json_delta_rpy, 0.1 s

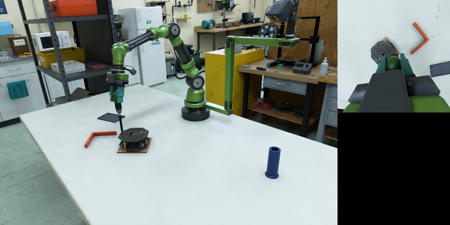R 483 -26 230, 25 8 -97, 29 -96 0, 36. Camera 946 965 590, -56 -73 -38, -77 63 -6

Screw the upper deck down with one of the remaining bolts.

{"arm": {"grip": 0.01}}
